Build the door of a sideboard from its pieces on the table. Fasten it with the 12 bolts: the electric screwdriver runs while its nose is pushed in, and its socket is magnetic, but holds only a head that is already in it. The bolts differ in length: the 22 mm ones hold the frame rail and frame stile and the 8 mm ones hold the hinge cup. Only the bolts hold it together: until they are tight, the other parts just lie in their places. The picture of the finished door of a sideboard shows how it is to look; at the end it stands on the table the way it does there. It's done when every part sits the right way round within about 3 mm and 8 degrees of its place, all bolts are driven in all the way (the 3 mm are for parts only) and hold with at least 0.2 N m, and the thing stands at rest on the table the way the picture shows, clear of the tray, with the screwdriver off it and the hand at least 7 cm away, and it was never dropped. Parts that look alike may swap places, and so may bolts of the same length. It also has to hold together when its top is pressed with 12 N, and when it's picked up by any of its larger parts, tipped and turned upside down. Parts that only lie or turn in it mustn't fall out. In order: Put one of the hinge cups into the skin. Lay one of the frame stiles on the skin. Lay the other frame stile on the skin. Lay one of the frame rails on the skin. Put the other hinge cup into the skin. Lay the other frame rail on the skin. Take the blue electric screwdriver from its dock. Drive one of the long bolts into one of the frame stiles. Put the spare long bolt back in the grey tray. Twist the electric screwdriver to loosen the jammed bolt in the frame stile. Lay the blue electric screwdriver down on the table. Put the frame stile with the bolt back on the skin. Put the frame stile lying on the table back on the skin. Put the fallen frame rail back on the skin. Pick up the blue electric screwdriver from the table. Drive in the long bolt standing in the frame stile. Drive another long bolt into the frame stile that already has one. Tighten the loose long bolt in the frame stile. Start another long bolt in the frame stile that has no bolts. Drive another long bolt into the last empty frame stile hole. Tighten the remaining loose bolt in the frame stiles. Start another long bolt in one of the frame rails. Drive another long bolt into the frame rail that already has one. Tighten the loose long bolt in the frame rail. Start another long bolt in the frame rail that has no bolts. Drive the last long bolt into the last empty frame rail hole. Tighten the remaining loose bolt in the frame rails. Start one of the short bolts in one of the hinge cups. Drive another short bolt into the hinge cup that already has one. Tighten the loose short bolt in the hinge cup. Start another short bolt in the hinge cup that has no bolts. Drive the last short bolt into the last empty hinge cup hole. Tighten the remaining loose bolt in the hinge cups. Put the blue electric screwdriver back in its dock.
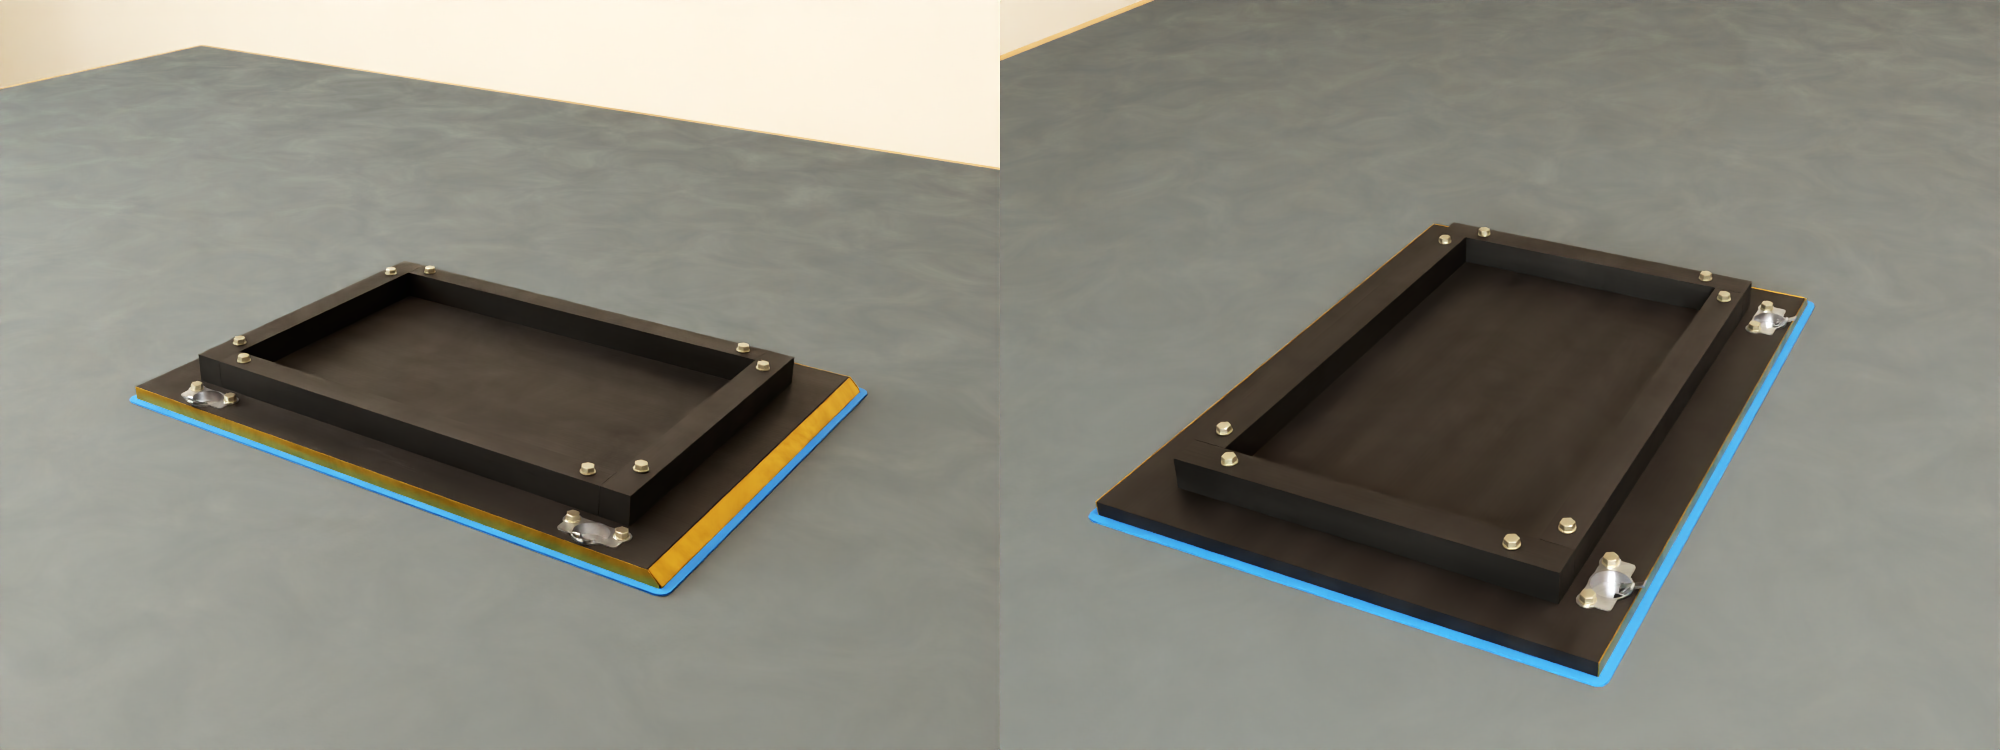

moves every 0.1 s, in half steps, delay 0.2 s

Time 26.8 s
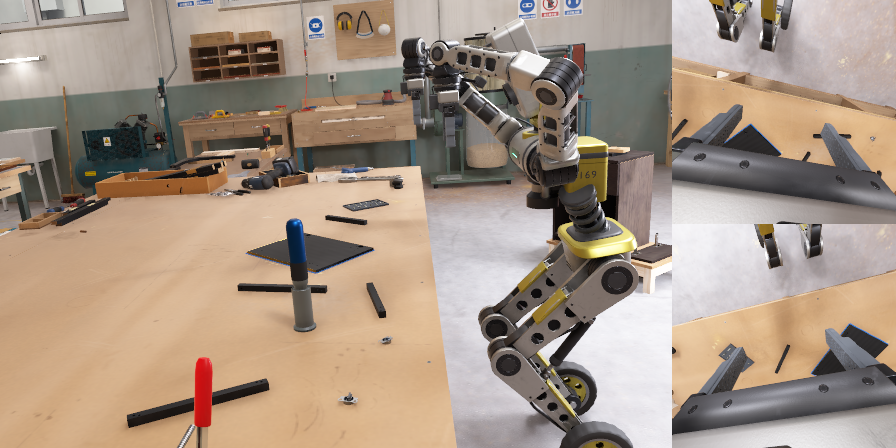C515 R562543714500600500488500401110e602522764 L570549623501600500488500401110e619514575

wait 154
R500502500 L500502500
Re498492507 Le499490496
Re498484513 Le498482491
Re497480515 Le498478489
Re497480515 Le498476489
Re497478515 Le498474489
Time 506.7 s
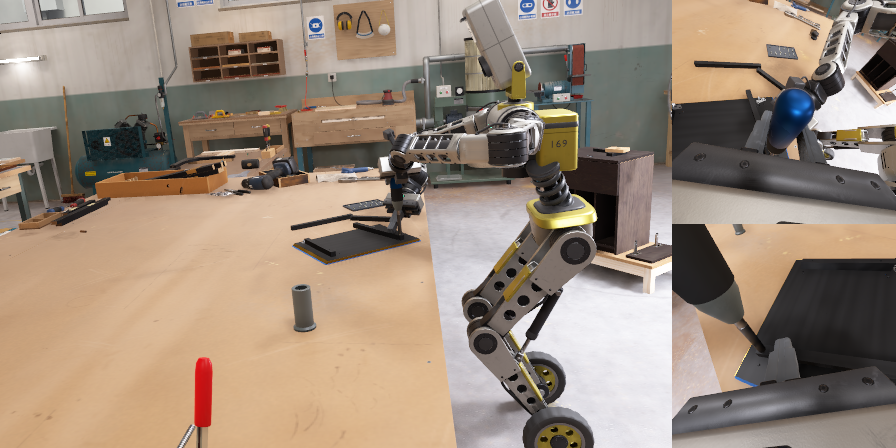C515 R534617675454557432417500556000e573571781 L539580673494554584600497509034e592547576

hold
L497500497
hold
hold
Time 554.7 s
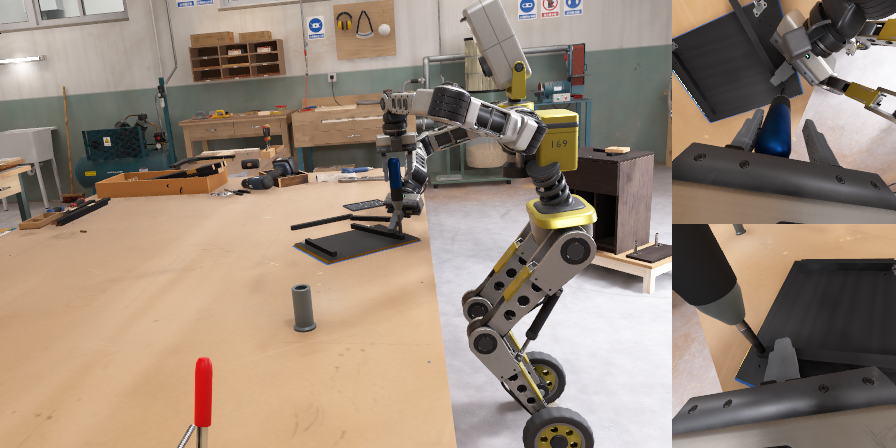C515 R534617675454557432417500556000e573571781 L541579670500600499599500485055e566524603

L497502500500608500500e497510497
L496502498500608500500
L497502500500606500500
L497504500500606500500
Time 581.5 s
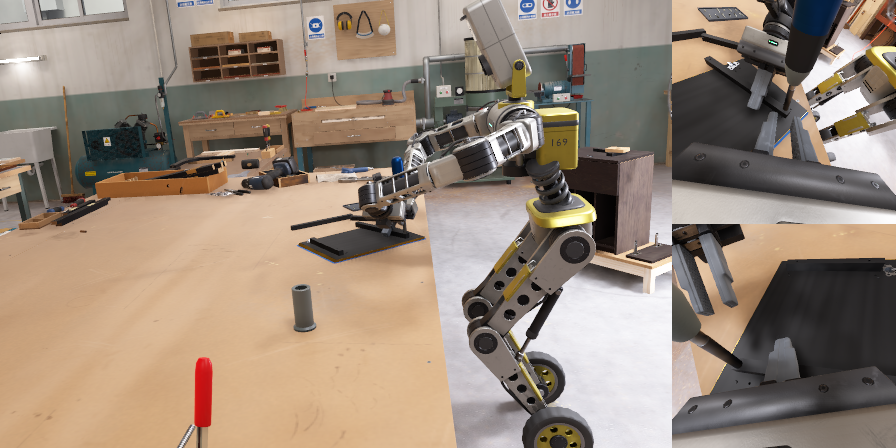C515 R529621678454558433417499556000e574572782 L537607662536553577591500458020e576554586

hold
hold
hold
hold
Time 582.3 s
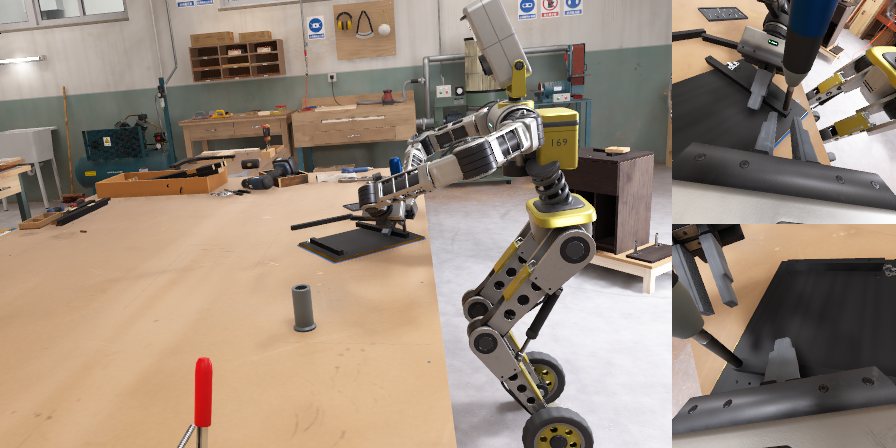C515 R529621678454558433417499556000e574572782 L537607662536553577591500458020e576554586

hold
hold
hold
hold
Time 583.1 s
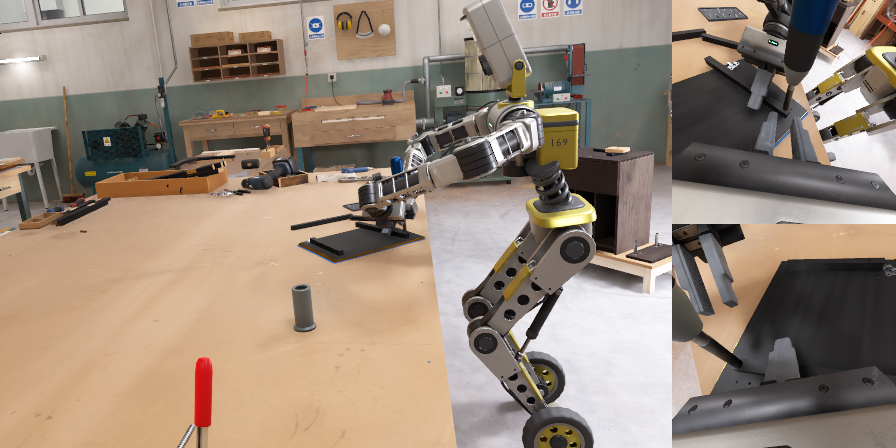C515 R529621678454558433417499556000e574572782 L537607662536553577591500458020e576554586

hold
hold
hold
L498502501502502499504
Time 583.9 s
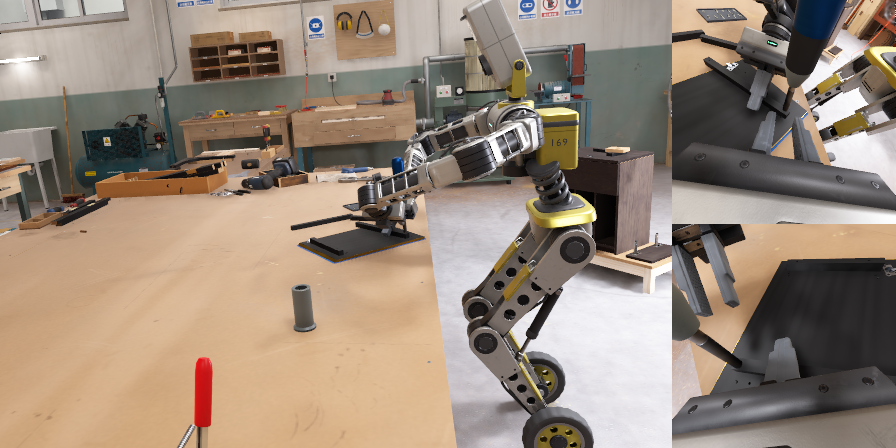C515 R529621678454558433417499556000e574572782 L538607662537552577590500457024e576554586

L504520520503522497500
L506520522503520497500
L507516520502516499500
L509510516500510500500
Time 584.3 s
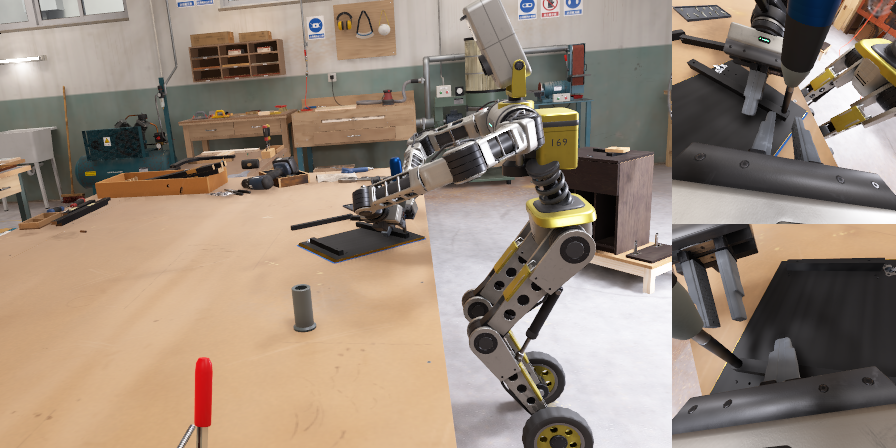C515 R529621678454558433417499556000e574572782 L539611666546551572584500446024e570556592

L507504515
L509504513
L507504515
L507504515
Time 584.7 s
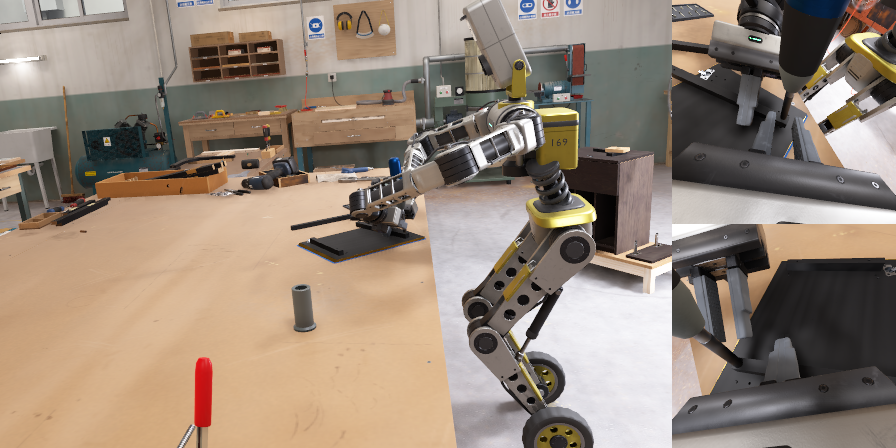C515 R529621678454558433417499556000e574572782 L541613670552550569580500439024e567558595

L506502513
L505502509
L502500506
hold
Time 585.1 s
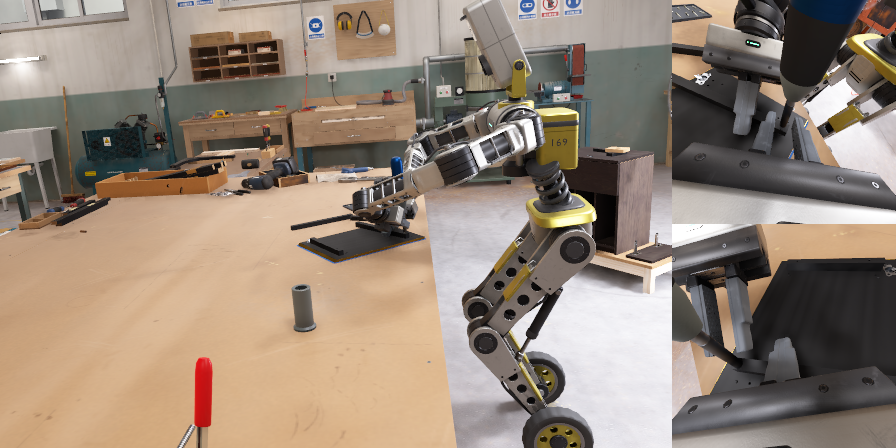C515 R529621678454558433417499556000e574572782 L543613673552551569580500440024e567558595

L498502501
L497502500502500499476
hold
hold
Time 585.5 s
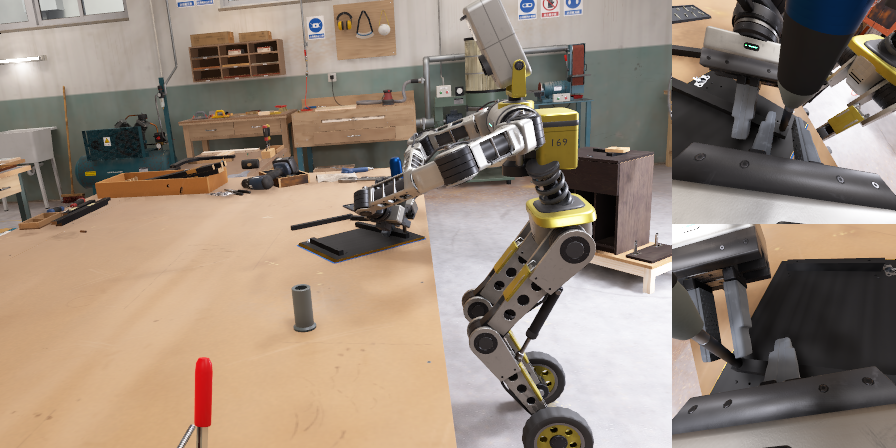C515 R529621678454558433417499556000e574572782 L544613674552551569580500440024e567558595

L493502501500500503500
L492502499
hold
hold
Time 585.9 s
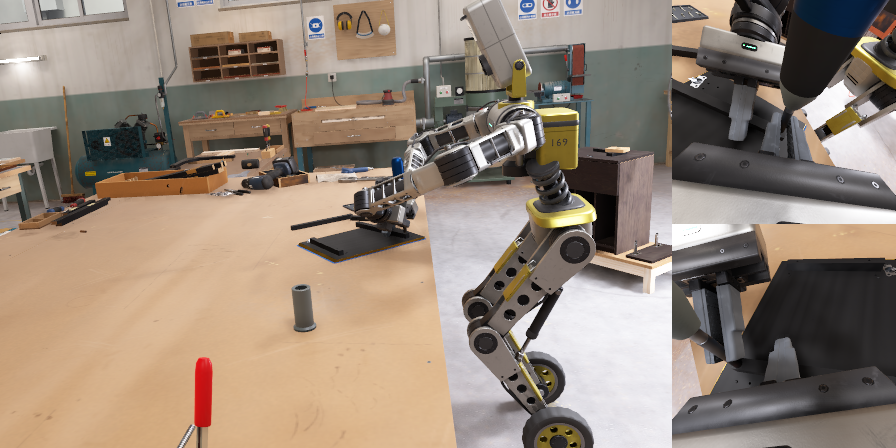C515 R529621678454558433417499556000e574572782 L545613674554549568579498439011e567558595

hold
hold
hold
hold
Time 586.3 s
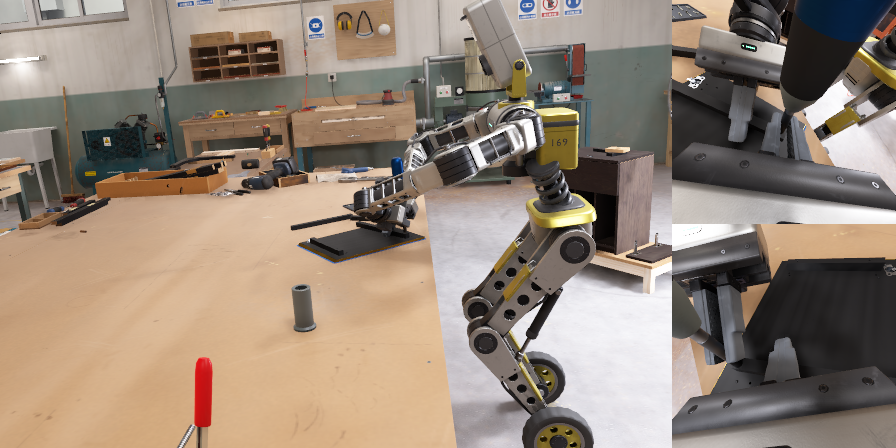C515 R529621678454558433417499556000e574572782 L545613674555549568578498438011e567558596

hold
hold
R502546509
hold
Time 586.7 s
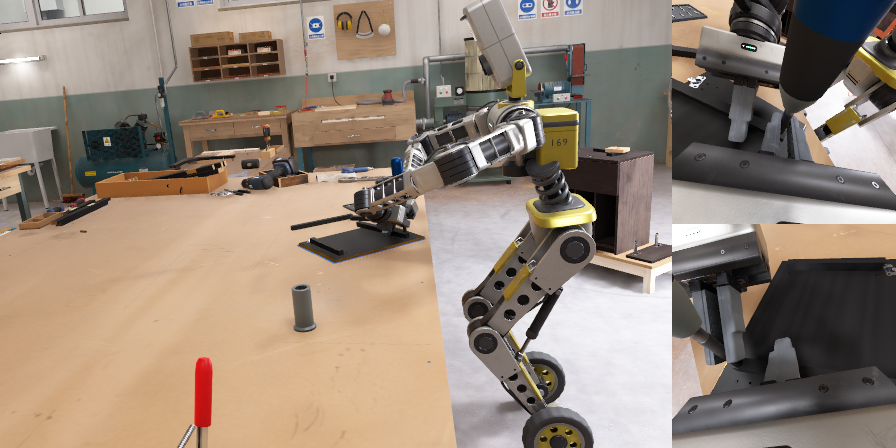C515 R529621678454558433417499556000e574572782 L545613674554550568579498439011e567558595

hold
Le508512493
Le513528491
Le516538491
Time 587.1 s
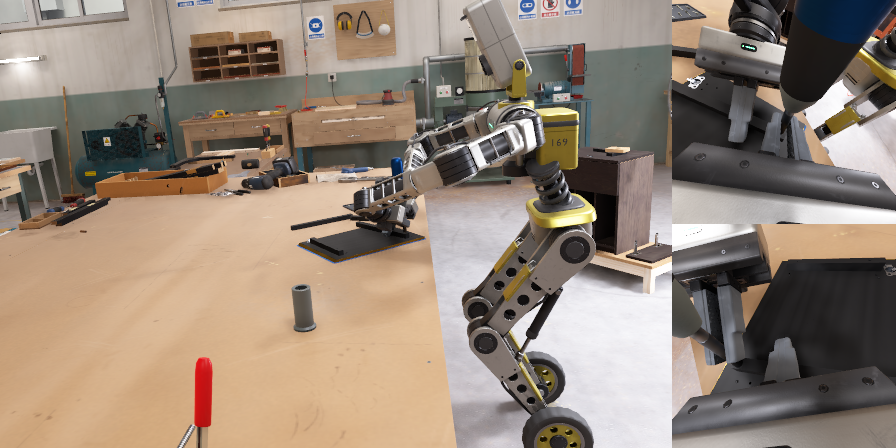C515 R529621678454557432417500556000e574572782 L545613674554550568579498438011e567558596

Le515540495
Le513540502
Le517538498
Le516538500
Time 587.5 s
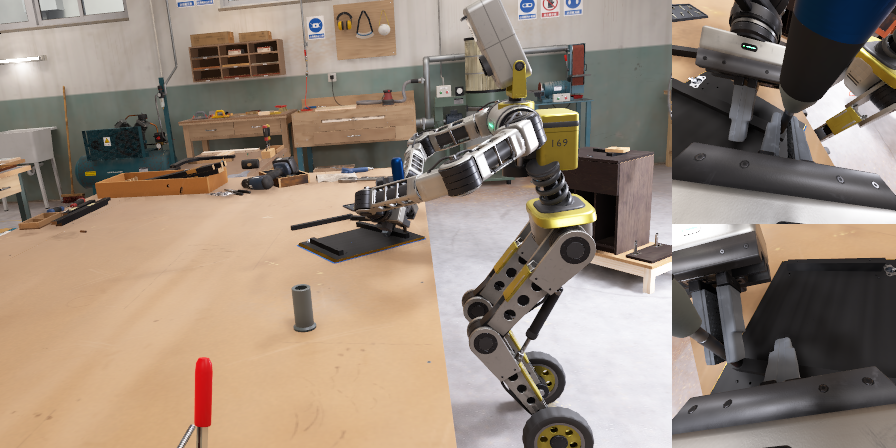C515 R530621677454557432417499556000e574572782 L545613674554550568579498439011e569566595

Le514542504
Le515542505
Le517542507
Le515544514
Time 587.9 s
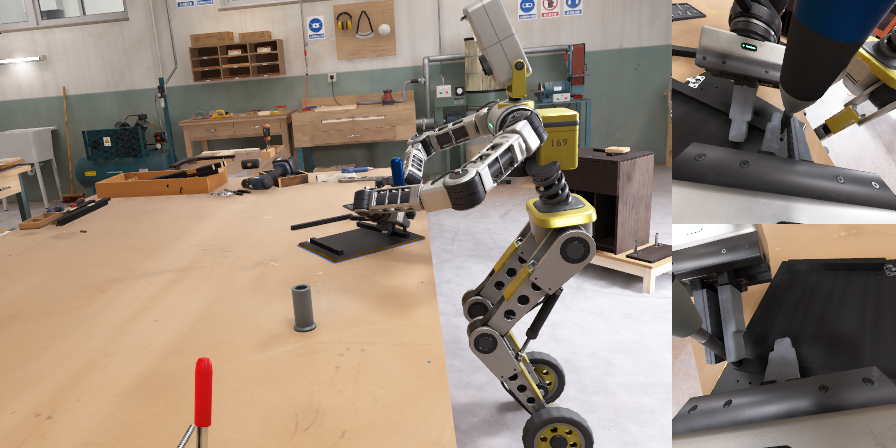C515 R530621678454557432417500556000e574572782 L545613674554550567578498438011e572574595

Le514544517
Le514544519
L489500499e512544524
Le512544529
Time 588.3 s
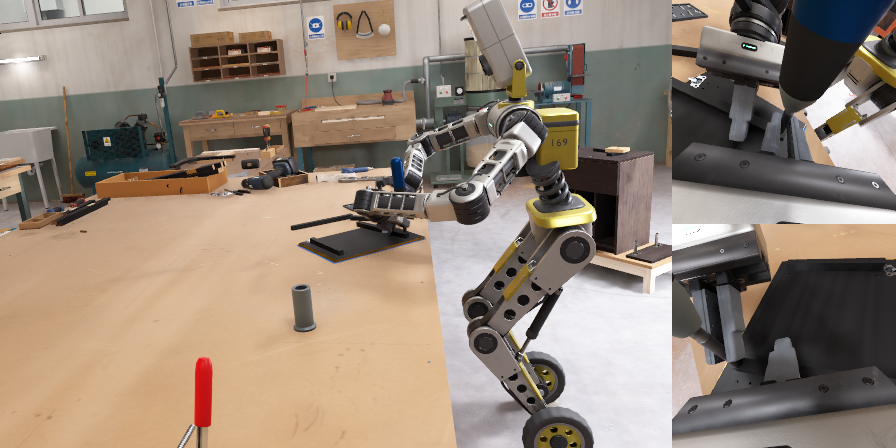C515 R529621677454557432417499556000e574572782 L545613674553550568579499439011e576583598

Le513546534
L490500498e516546534
Le511544538
R502544509 Le513542542
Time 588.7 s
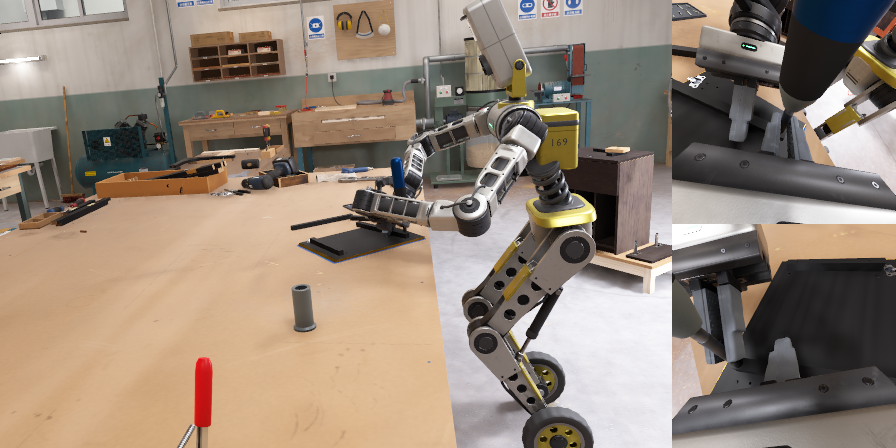C515 R529621677454557432417499556000e574572782 L545613674554550568579498438011e578593604

L490500498503490503500e516532528
L487502498503466503500e541516477
L487502498501450504500e560504440
R502544509 L487502498501444504500
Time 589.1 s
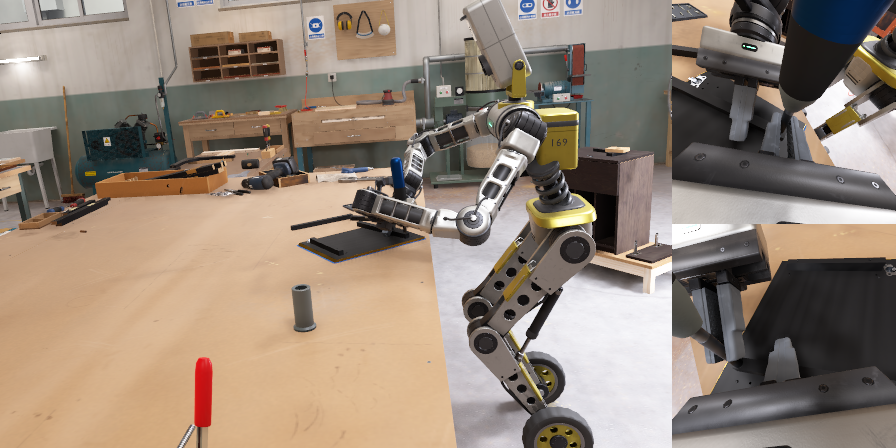C515 R529621678454558432417500556000e574572782 L545613674553550569580498440011e581601611

L486502496501442504500
L486502496501440504500
L486502493500442506500
L486502493498442504500
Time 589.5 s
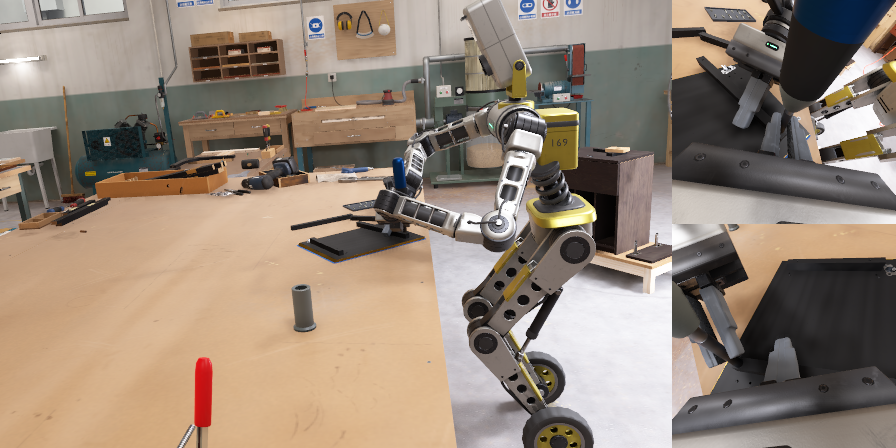C515 R530621678454558433417499556000e574572782 L544613674523550583597498474010e595602600

L485502492498442504500
L486502491498442504500e577508491
L486502491500444503500
L486502491498444504500
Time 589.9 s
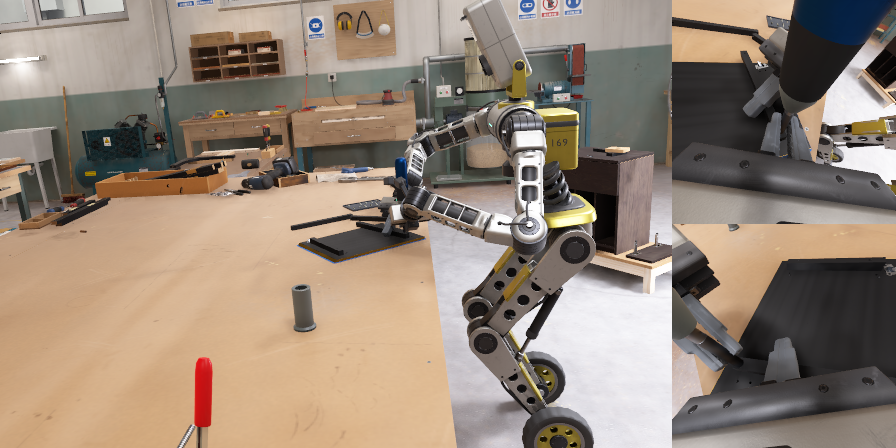C515 R530621678454558432417500556000e574572782 L544613674487551585599499516011e612603594

L488502489495440504500
L490502488495440504500e573542566
L491502487497442503500
L491502487497444503500
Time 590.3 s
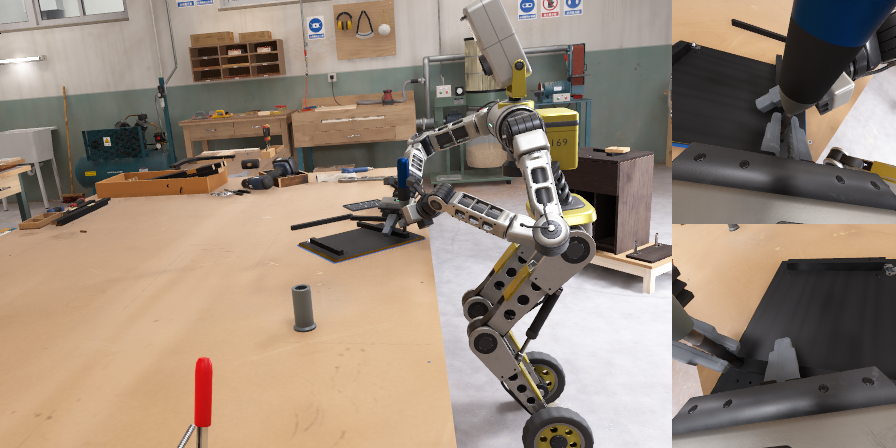C515 R530621678454558432417500556000e574572782 L543613675455550574585498553011e626607597

L493502485497452503500
L493502485496470501500
L494502487
hold
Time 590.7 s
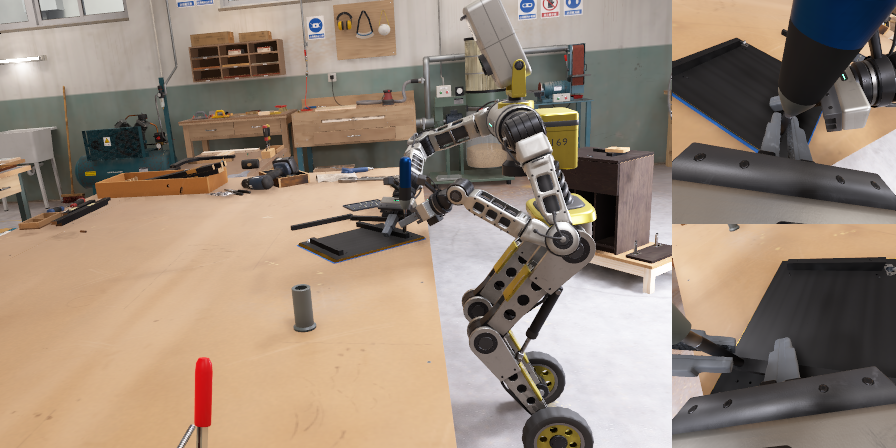C515 R530621678454557432417500556000e574572782 L542612674430550551558498582011e640616618

hold
hold
hold
hold
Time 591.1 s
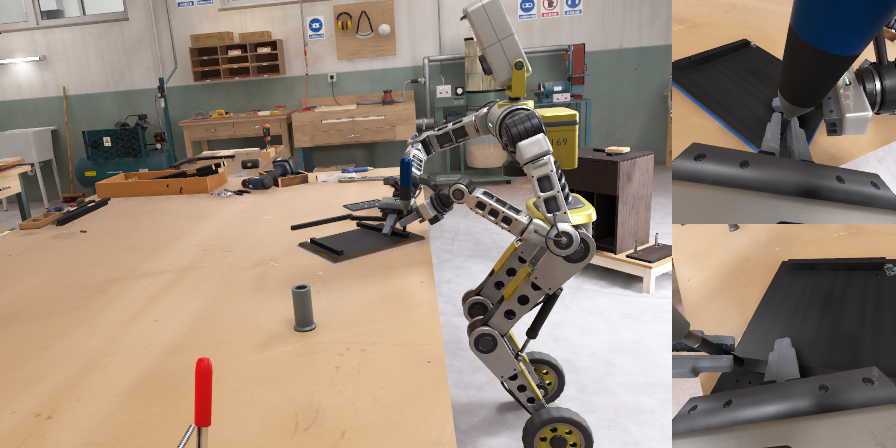C515 R530621678454557432417500556000e574572782 L542612674428549549555497584011e640617620

hold
hold
hold
hold
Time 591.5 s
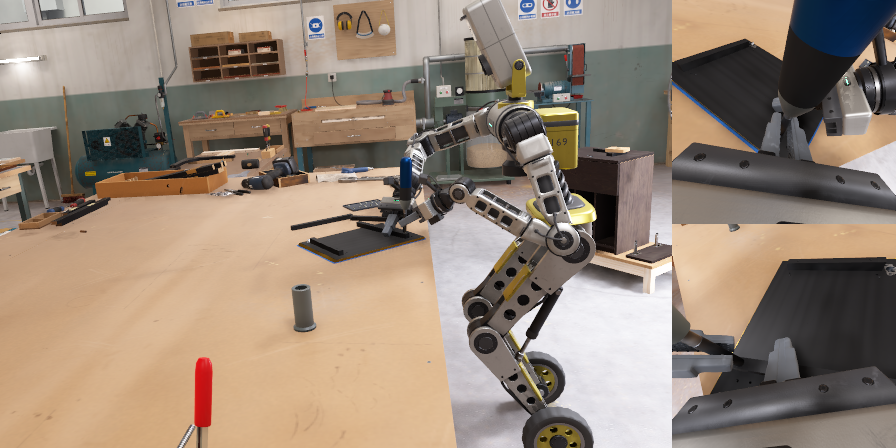C515 R530621678454557432417500556000e574572782 L542612674428550549555497584011e640617620

hold
hold
hold
hold
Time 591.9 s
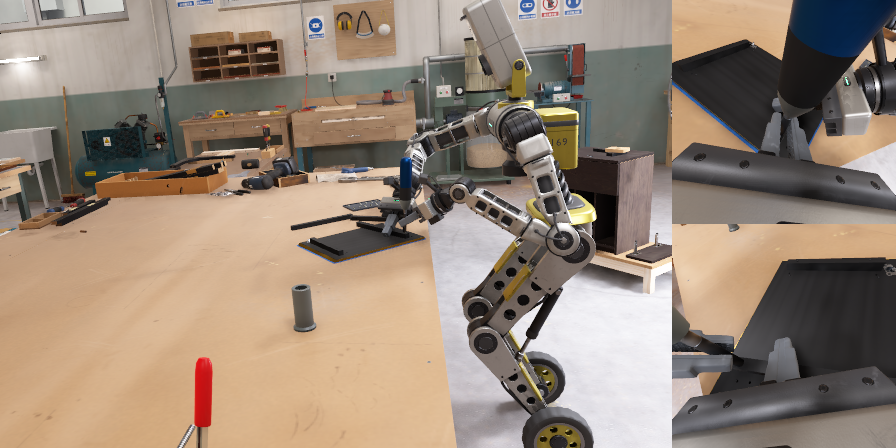C515 R529621678454557432417500556000e574572782 L542612674428549549555497584011e640617620

hold
hold
hold
hold
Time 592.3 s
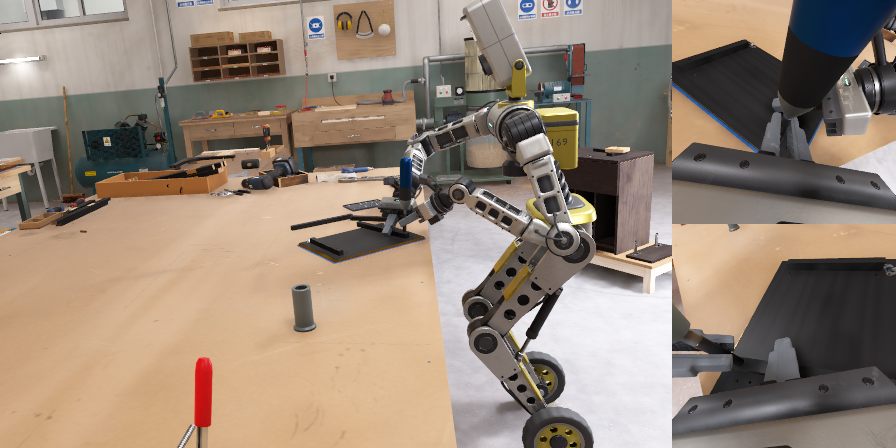C515 R530621678454557432417500556000e574572782 L542612674428549549555497584011e640617620

hold
hold
hold
hold
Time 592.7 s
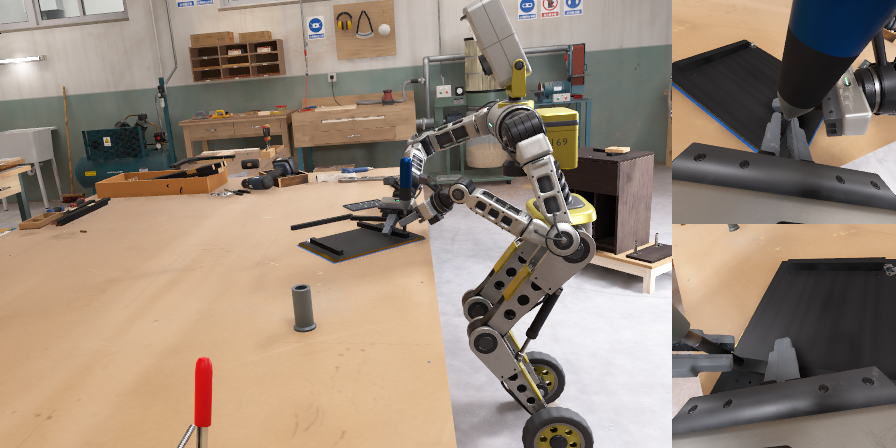C515 R530621678454557432417500556000e574572782 L542612674428549549555497584011e640617620

hold
hold
hold
hold
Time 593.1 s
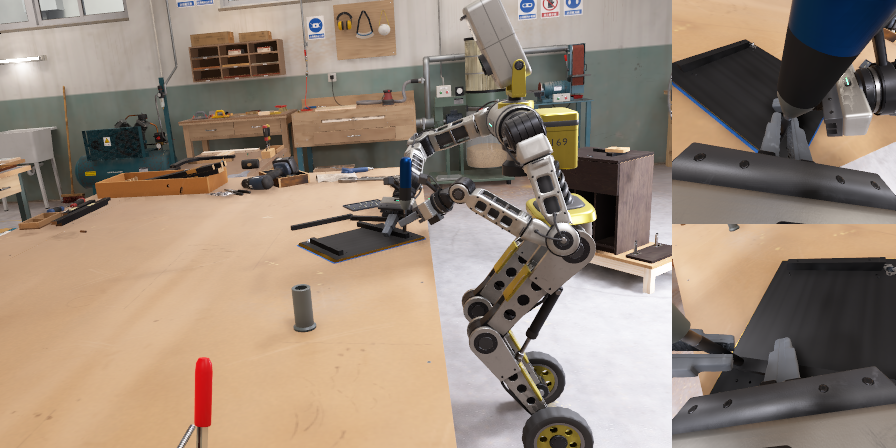C515 R530621678454557432417500556000e574572782 L542612674428549548554497584011e640617620

hold
hold
hold
hold
